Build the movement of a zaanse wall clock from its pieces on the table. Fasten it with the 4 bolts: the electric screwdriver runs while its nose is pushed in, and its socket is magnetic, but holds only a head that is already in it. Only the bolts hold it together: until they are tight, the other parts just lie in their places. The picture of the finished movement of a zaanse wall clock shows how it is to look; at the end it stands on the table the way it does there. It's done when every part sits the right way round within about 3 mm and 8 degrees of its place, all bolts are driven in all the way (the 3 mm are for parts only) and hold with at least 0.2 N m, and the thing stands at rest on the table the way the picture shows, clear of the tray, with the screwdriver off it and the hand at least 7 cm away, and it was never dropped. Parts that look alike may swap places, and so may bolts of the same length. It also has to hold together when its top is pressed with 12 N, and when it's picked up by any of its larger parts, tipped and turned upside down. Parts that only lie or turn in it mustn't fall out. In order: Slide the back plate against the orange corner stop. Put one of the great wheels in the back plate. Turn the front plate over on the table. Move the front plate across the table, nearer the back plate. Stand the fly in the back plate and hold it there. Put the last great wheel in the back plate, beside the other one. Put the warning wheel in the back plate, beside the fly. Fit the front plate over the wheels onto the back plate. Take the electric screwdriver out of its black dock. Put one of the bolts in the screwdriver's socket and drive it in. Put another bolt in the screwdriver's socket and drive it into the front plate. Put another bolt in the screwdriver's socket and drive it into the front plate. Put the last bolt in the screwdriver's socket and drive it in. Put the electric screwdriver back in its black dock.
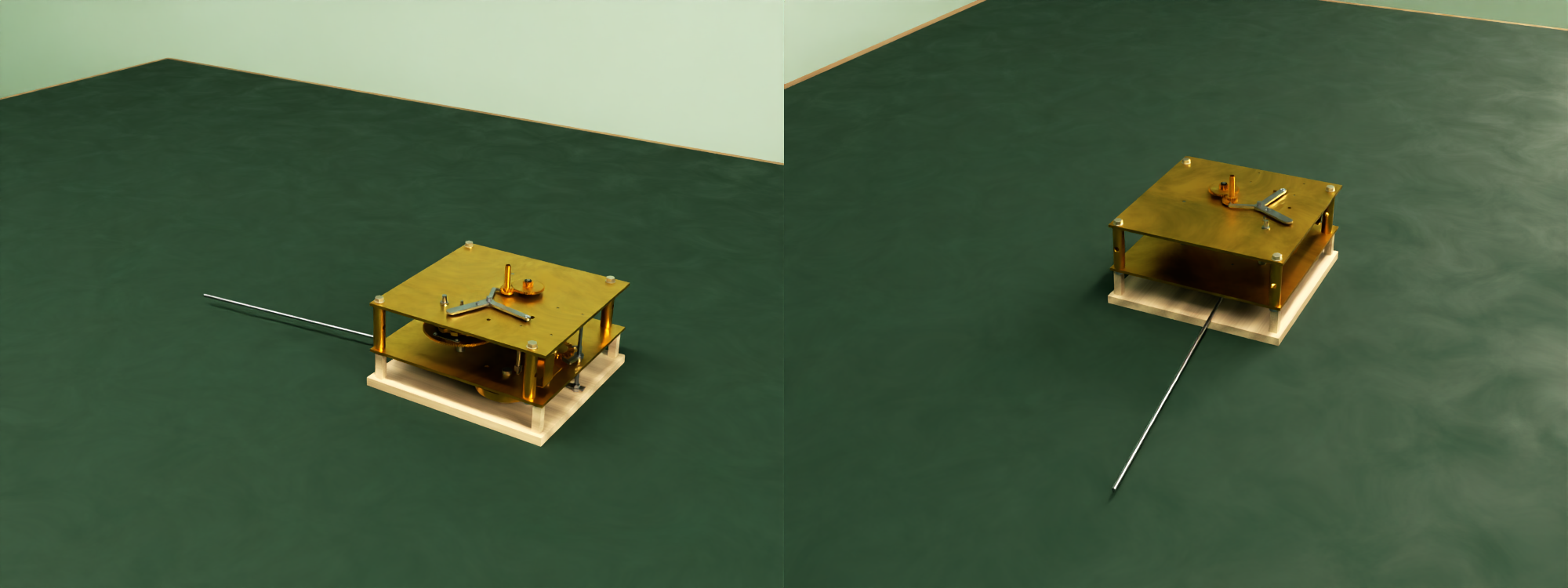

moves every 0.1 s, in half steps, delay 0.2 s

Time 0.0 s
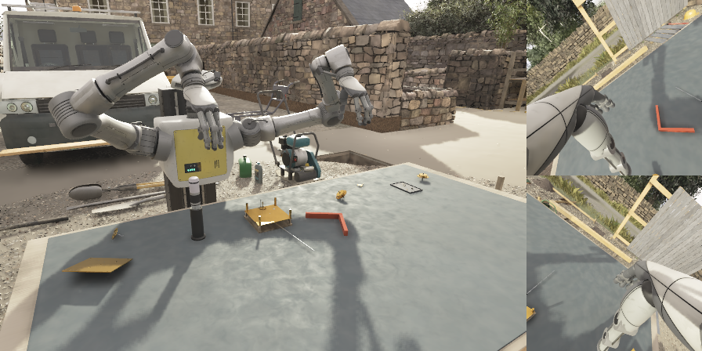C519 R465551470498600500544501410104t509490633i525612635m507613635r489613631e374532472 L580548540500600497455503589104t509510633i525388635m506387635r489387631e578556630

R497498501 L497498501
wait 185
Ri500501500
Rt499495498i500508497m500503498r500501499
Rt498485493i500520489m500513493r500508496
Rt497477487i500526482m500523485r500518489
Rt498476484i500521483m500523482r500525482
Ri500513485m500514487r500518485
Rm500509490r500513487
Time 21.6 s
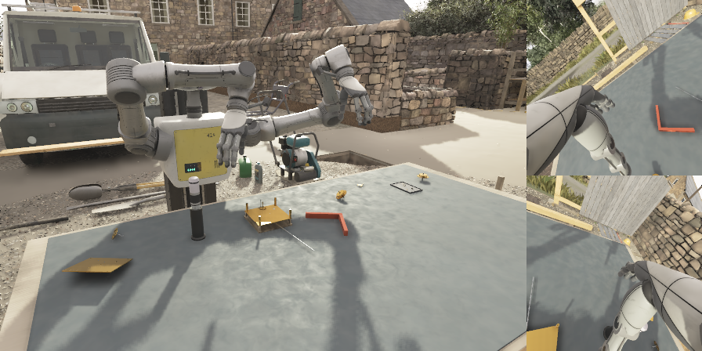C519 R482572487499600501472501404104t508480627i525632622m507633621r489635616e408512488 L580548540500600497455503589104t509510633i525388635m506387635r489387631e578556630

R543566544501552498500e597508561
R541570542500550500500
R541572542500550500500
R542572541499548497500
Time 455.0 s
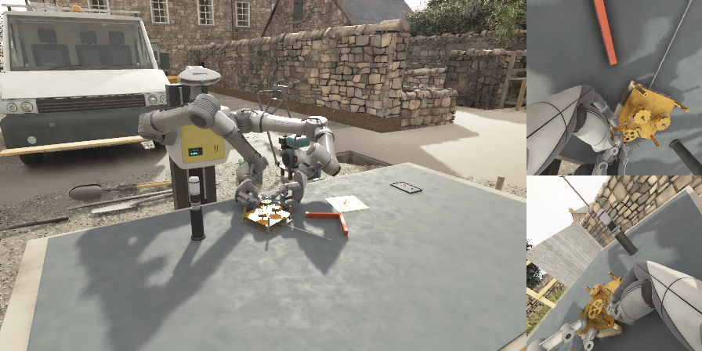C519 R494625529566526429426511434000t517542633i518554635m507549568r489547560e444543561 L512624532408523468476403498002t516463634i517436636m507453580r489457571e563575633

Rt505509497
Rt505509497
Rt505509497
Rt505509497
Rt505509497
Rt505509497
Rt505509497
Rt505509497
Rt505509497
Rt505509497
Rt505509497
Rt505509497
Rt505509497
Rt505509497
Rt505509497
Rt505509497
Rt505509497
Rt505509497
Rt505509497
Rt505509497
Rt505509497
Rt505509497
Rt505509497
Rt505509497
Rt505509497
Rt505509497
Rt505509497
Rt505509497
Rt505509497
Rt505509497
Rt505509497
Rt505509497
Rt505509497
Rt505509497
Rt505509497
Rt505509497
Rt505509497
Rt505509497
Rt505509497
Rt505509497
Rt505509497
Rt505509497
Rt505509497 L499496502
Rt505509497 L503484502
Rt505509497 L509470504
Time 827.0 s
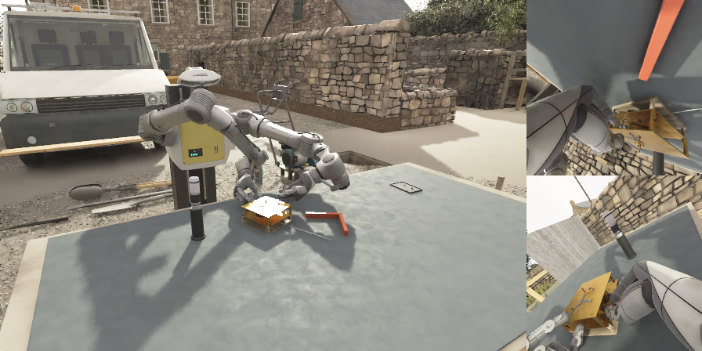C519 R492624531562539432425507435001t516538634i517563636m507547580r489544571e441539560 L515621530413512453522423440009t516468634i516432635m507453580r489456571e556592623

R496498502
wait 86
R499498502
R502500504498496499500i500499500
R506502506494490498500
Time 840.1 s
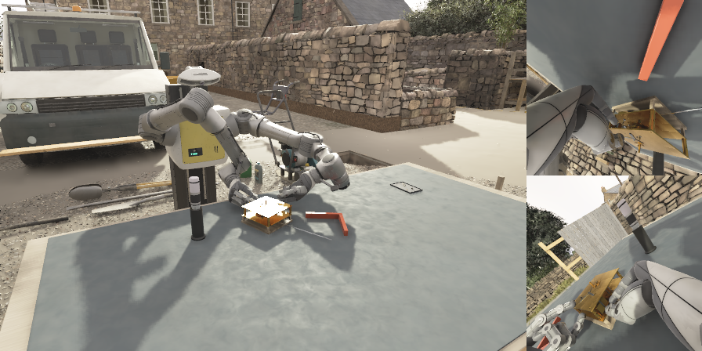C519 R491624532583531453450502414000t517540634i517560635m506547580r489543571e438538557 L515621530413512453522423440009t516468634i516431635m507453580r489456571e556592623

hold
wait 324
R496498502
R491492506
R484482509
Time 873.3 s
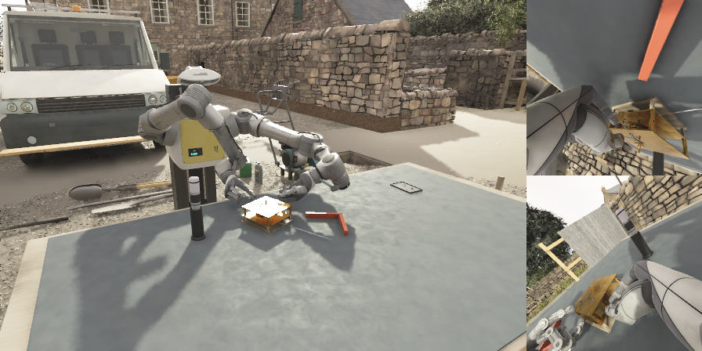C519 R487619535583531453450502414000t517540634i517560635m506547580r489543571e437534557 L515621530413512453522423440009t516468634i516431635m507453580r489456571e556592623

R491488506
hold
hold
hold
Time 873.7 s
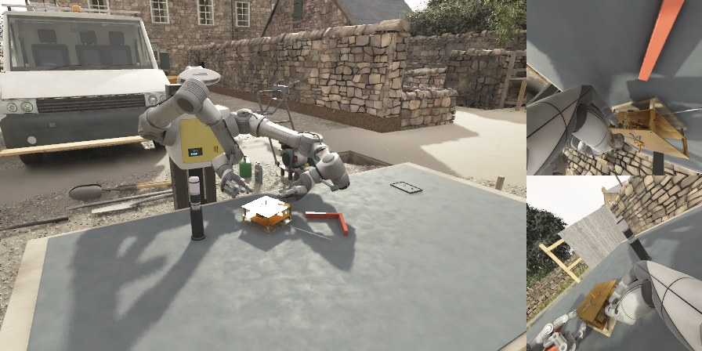C519 R484615537583531453450502414000t517540634i517560635m506547580r489543571e434529558 L515621530413512453522423440009t516468634i516431635m507453580r489456571e556592623

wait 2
Rt500499500i500502500
Rt498491502i500513503m500500509
Rt496474503i499528504m499507529
Rt493459501i506537502m498534549
Rt494459497i506538497m500559544
Rm501557525
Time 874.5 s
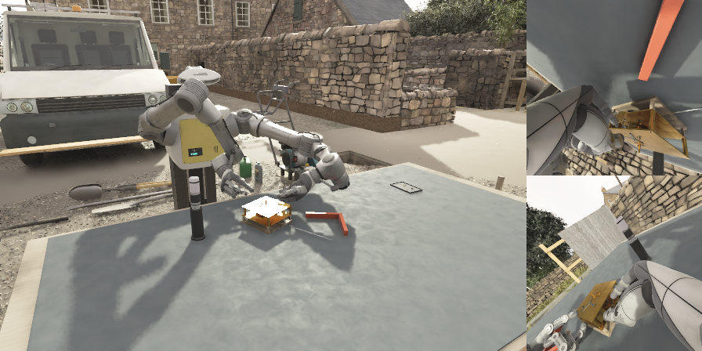C519 R484615537583531453450502414024t514524637i517581639m506549600r489543571e434529558 L515621530413512453522423440009t516468634i516431635m507453580r489456571e556592623

Ri504514497m502532505
Rm501513500
hold
hold
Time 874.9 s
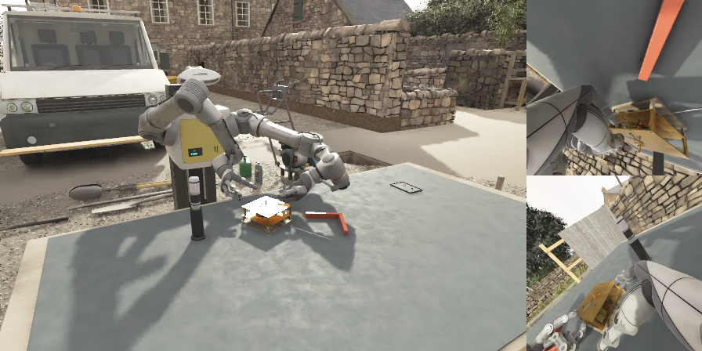C519 R484615537583531453450502414103t509491633i524612635m507609635r489543571e434529558 L515621530413512453522423440009t516468634i516431635m507453580r489456571e556592623

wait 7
Rt500502501i500501500
R497492498502500501500i501500500 L499496502
R494482494502500504500t500508502i500498500m500497500r500500499 L502492504
R487466484506500509500t500520503i500492502m500491500r500500497 L507484507
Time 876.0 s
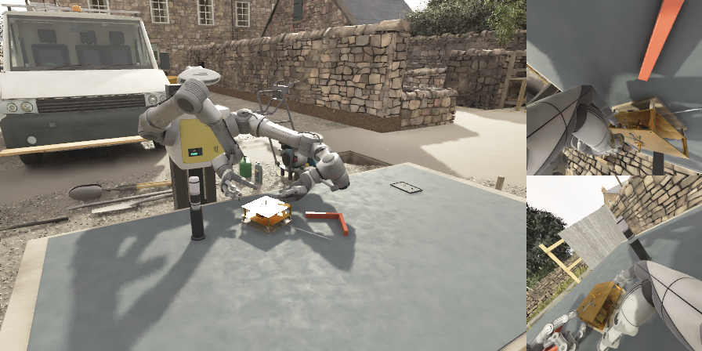C519 R484615537583531453450502414104t509491633i525611635m507612636r489543571e434529558 L515621530413512453522423440009t516468634i516431635m507453580r489456571e556592623

R481448475510500514500t501537502i499483503m500482500 L511476512
R474434468514500519500t501535499i499483503m500482500r500500497 L515468513
R473426462514500522500t501537493i499480501m500481499r500500497 L522462515
R471422461516500523500t500522491i500481497m500481497r500500497 L531456519
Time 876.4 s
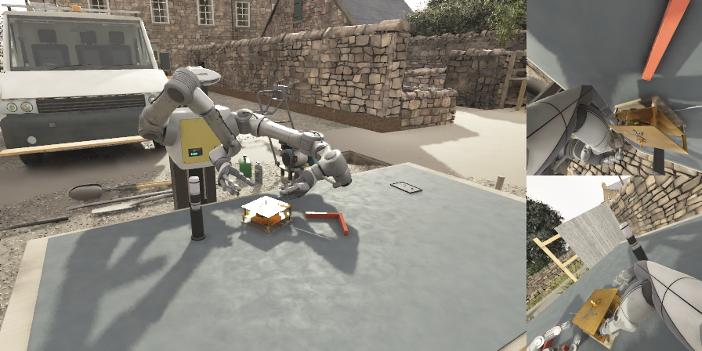C519 R481608532580540455449503414065t513517637i525599638m507599636r489543569e426520557 L517617531413512453522423440009t516468634i516431635m507453580r489456571e557591624

R473422462516500523500t497483499i501495497m500495500r500500504e393426515 L539450524
R471420461516498523500t495471503i501506498m500504501 L544446527
R468422459516498526500t496475504i501508500 L544450527
R463424451520500528500t499496500i500498499m500497500 L534460521
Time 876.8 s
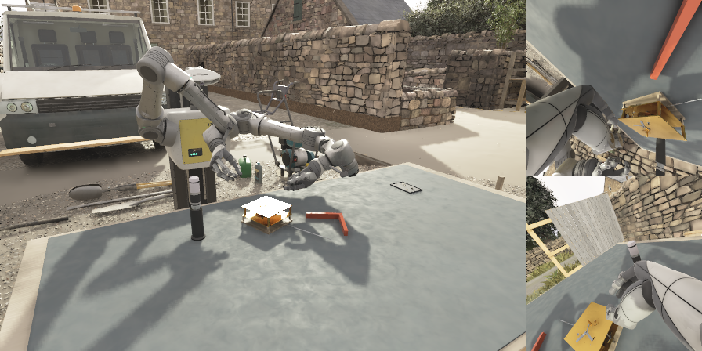C519 R476593524572557460449504414034t516532633i525582636m507582634r489543569e404503559 L525608535413512453522423441009t516468634i516431635m507453580r489456571e559586627

R464430447520500531500t500500499i500498500m500498500 L521474512
R462436438523498535500t500497500i500502500m500502500 L510486507
R460440434525498538500t499493500i500507500m500507500 L502494504
R457452432526498540500 L499498502
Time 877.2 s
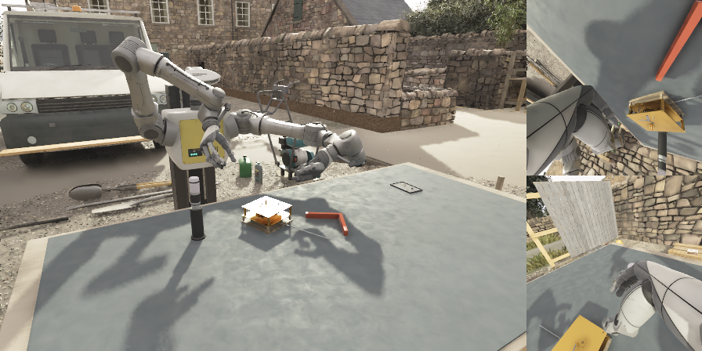C519 R468578514558576469448505415050t513518634i525585636m507584635r489543571e383494561 L532601539413512453522423440009t516468634i516431635m507453580r489456571e561582629

R455468431527498542500
R453486427529498543500
R453500427529500543500
R454510428525500541500
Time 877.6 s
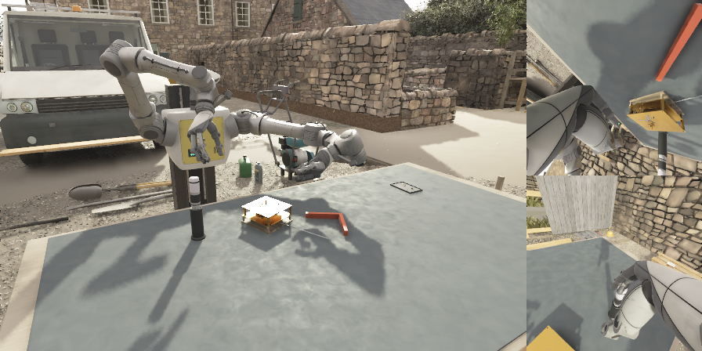C519 R458570499532594487447506415063t512511634i525591635m507591635r489543571e375497557 L532601539413512453522423440009t516468634i516431635m507453580r489456571e561581630

R458516433523498537500
R465516448518498531500
R475512466513500521500
R484506484505500511500
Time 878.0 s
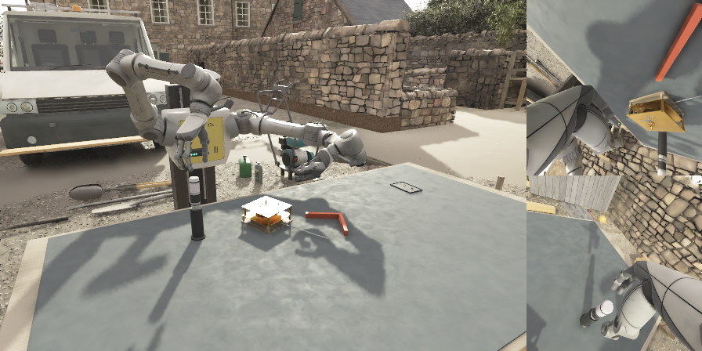C519 R448573485504600506445507417063t512511634i525591635m507591635r489543571e382505549 L532601539413512453522423440009t516468634i516431635m507453580r489456571e561581630

hold
R496498502499500502500
R499498502
hold
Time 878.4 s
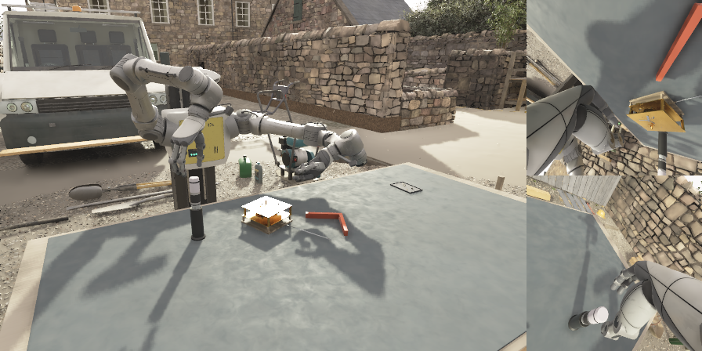C519 R445575482497599510445507417063t512511634i525591635m507591635r489543571e385509547 L532601539413512453522423440009t516468634i516431635m507453580r489456571e562581630

hold
hold
hold
hold
hold
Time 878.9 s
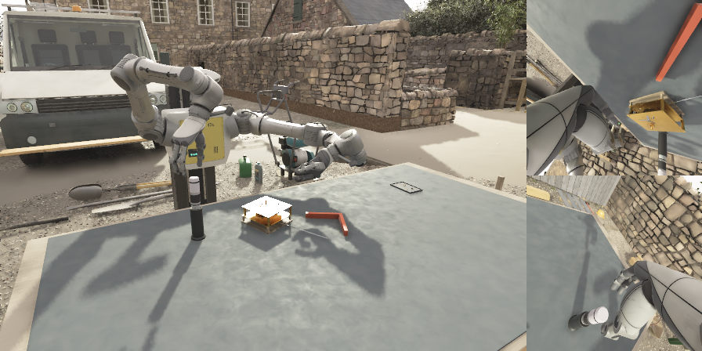C519 R445575482496599510445506417063t512511634i525591635m507591635r489543571e386509547 L532601539413512453522423440009t516468634i516431635m507453580r489456571e561581630

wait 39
R498502503
R498506506
R499516509
R501526513
R503540514
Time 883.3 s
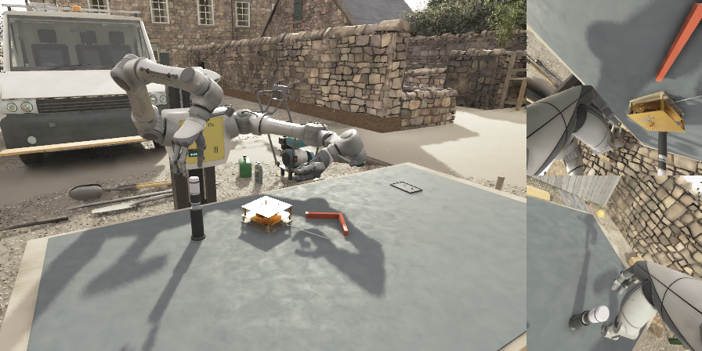C519 R445576483496599510445506417063t512511634i525591635m507591635r489543571e386509547 L532601539413512453522423440009t516468634i516431635m507453580r489456571e561581630

R500552510
R499560504
R497558501
R497556501
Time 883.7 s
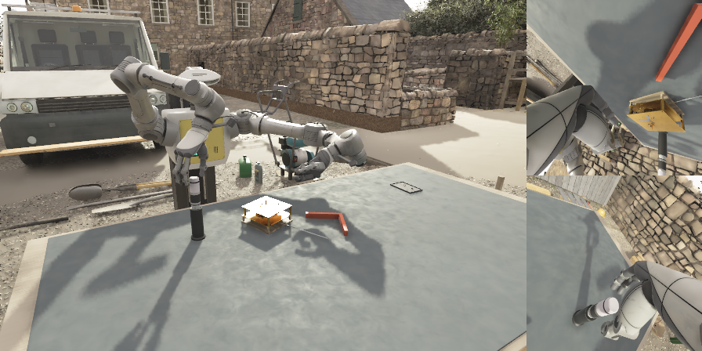C519 R446585485496599510445506417063t512511634i525591635m507591635r489543571e386511545 L532601539413512453522423440009t516468634i516431635m507453580r489456571e561581630

R497552501
R499546502
R499536502
R499528502
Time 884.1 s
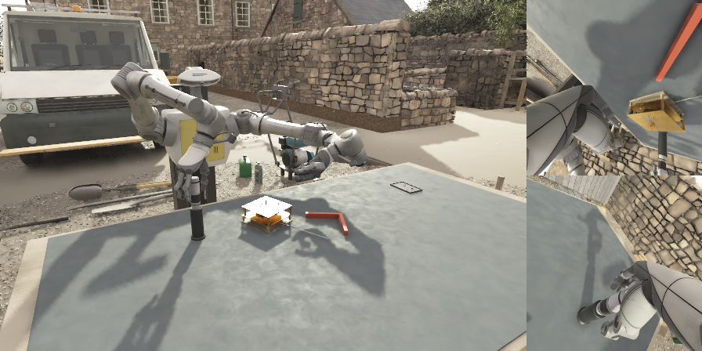C519 R446598485496599510445506417063t512511634i525591635m507591635r489543571e387515542 L532601539413512453522423440009t516468634i516431635m507453580r489456571e561581630

R499522502
R499516502
R499510502
hold
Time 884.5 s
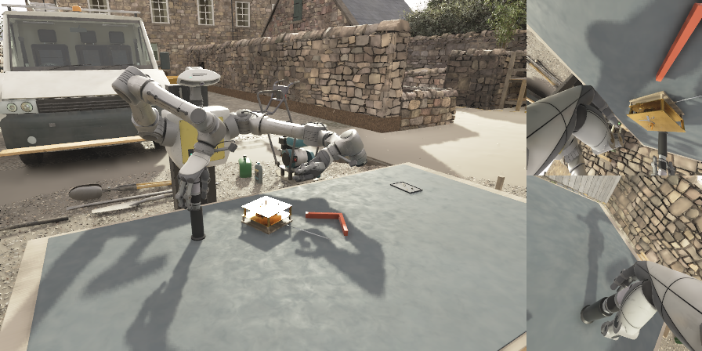C519 R446604484496599510445506417063t512511634i525591635m507591635r489543571e388518540 L532601539413512453522423440009t516468634i516431635m507453580r489456571e561581630

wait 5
R497500501
R497504501
R497510501
R499512502
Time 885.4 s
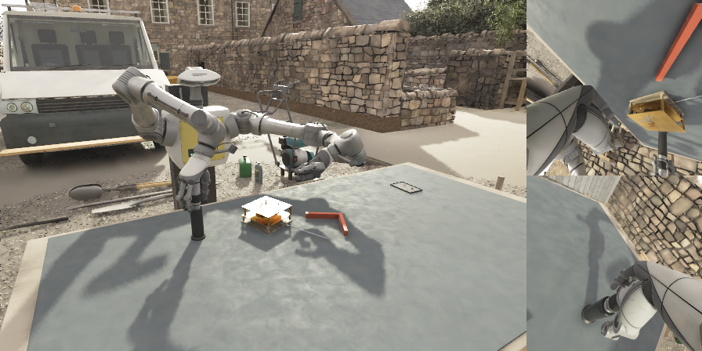C519 R447605484496599510445506417063t512511634i525591635m507591635r489543571e389519540 L532601539413512453522423440009t516468634i516431635m507453580r489456571e561581630

R499510502
R498510503
hold
R497510501
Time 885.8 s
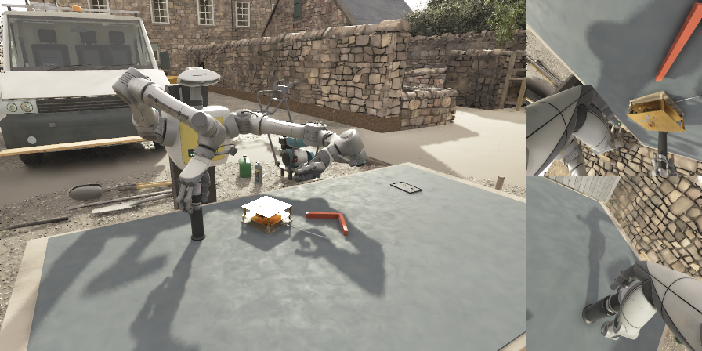C519 R447606484496599510445506417063t512511634i525591635m507591635r489543571e389520540 L532601539413512453522423440009t516468634i516431635m507453580r489456571e561581630

R498510499499500502500
hold
hold
Re494522484
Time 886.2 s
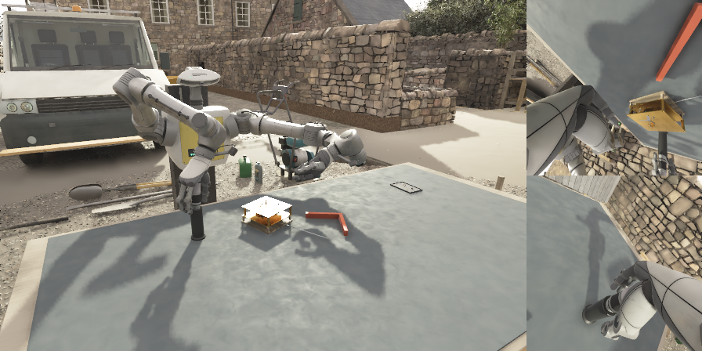C519 R447606484496599509445506417063t512511634i525591635m507591635r489543571e389520540 L532601539413512453522423440009t516468634i516431635m507453580r489456571e561581630

hold
Rt501504500i500497500m500497500
Rt501506500i500495500m500495500
Rt501506500m500495500
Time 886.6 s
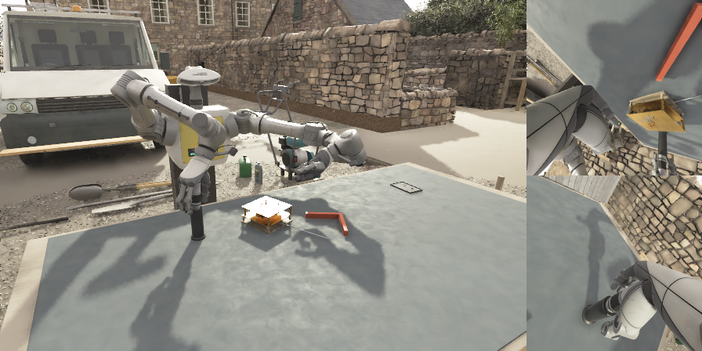C519 R447606484496599509445506417063t512511634i525591635m507591635r489543571e388522538 L532601539413512453522423440009t516468634i516431635m507453580r489456571e561581630

Rt501505500i500495500m500495500
Rt501504500i500495500m500495500
Ri500495500m500495500
Rt501503500i500495500m500495500
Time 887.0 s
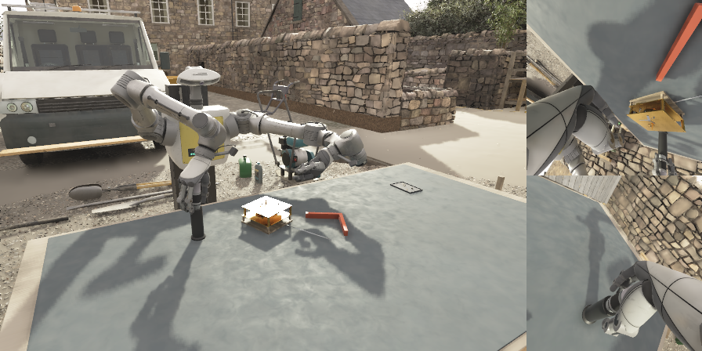C519 R447606484496599509445505417051t513518634i525585635m507585635r489543571e388522538 L532601539413512453522423440009t516468634i516431635m507453580r489456571e561581630

Rt501503500i500495500m500495500
Rt501504500i500495500m500495500
Ri500495500m500495500
Rt500498500i500495500m500495500
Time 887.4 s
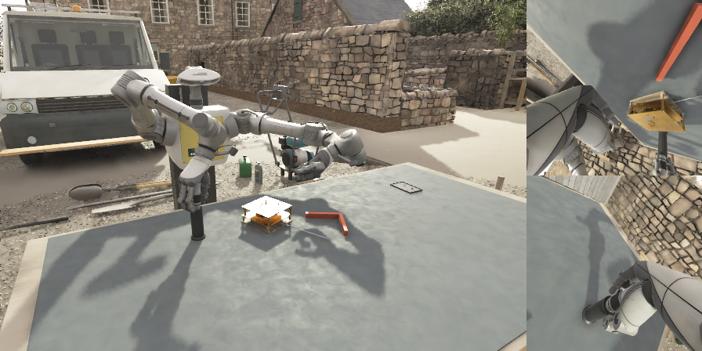C519 R447606484496599509445505417041t514521634i525579635m507578635r489543571e388522538 L532601539413512453522423441009t516468634i516431635m507453580r489456571e561581630

Ri500495500m501500500
Ri500495500m500501500
Rt500504500i500499500m500498500
Rt501509499i500497499m500495499r500500498
Rt501509499r500501497
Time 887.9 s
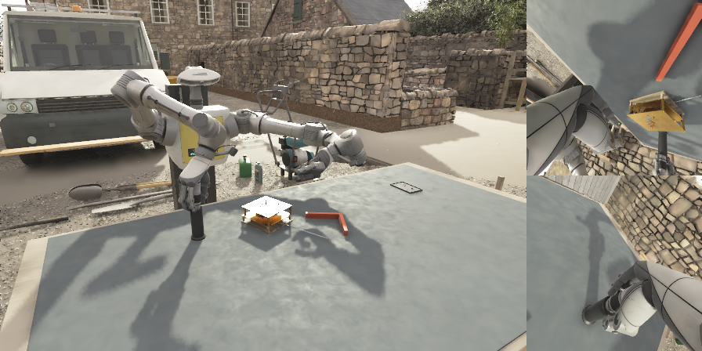C519 R446606484496600509445505417038t514520634i526573636m507576635r489543571e388522538 L532601539413512453522423440009t516468634i516431635m507453580r489456571e561581630

Rt500506499i499494498m500494498
Rt499503500i499495499m500494499
Rt499502500r500500499
Rt499503499m499493498r500500498
Rt499505499i500495499m499492498
